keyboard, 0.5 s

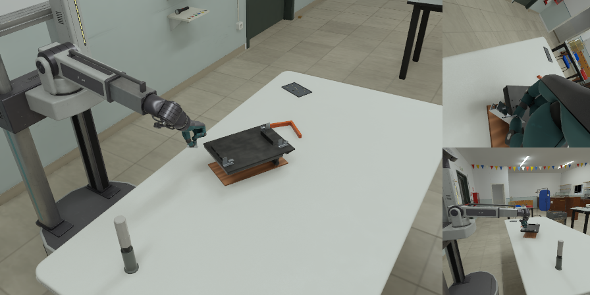R -141 952 1396, 23 97 -12, 36 3 93, 0, tips 18 40 103, 20 52 103, 7 33 76, -8 29 69, -17 30 61. Base. Camera 1103, -3 57 82, 100 4 0

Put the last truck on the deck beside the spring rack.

> d42 r2 w37 q19
